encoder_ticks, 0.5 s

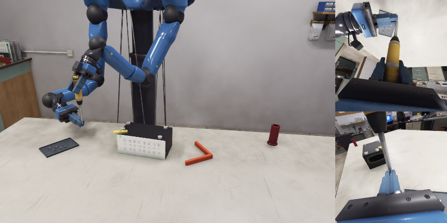R joints 23 4 87 73 -88 91, 519 -171 102, 41 86 -30, 90 -43 0, 3. L joints -42 28 105 -5 -94 5, 541 -171 273, 52 -36 -78, 57 82 0, 34. Torso joints 657. Base. Camera 1505 341 609, -91 -10 -39, -11 99 1
2309,2089,3041,2874,1043,3088,3,1574,2363,3246,1996,982,2107,34,657,0,0,2048

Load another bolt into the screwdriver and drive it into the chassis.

2319,2101,2952,2986,1047,3004,6,1574,2359,3245,1996,988,2107,24,657,0,0,2048
